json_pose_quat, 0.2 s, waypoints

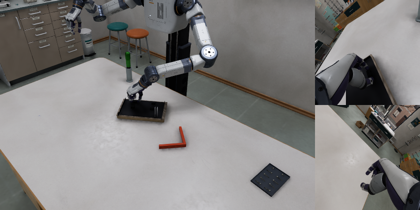R 549 -299 340, 0 0 -100, 98 18 0, 17, tips 17 24 125, 16 69 125, 6 44 74, -10 40 66, -21 39 59. L 537 204 44, -3 -2 -100, -59 81 0, 14, tips 16 -27 124, 16 -68 125, 7 -44 63, -10 -43 56, -22 -42 51. Base. Camera 1297 1085 856, -59 -55 -59, -68 73 0
{"right": {"position": [0.549, -0.299, 0.340], "rotation": [0.001, 0.641, 0.768, 0.002], "gripper": 0.017, "thumb": [0.017, 0.024, 0.125], "index": [0.016, 0.069, 0.125], "middle": [0.006, 0.044, 0.074], "ring": [-0.010, 0.040, 0.066], "little": [-0.021, 0.039, 0.059]}, "left": {"position": [0.537, 0.204, 0.044], "rotation": [0.015, 0.308, -0.951, 0.003], "gripper": 0.014, "thumb": [0.016, -0.027, 0.124], "index": [0.016, -0.068, 0.125], "middle": [0.007, -0.044, 0.063], "ring": [-0.010, -0.043, 0.056], "little": [-0.022, -0.042, 0.051]}, "base": [0.000, 0.000, 0.000]}

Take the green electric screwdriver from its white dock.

{"right": {"position": [0.549, -0.300, 0.341], "gripper": 0.000, "thumb": [0.065, 0.064, 0.105], "index": [0.020, 0.077, 0.112], "middle": [0.005, 0.061, 0.099], "ring": [-0.011, 0.050, 0.086], "little": [-0.024, 0.043, 0.070]}, "left": {"position": [0.536, 0.204, 0.044], "index": [0.016, -0.067, 0.125], "middle": [0.007, -0.045, 0.063], "little": [-0.021, -0.042, 0.050]}, "base": [0.000, 0.001, 0.000]}
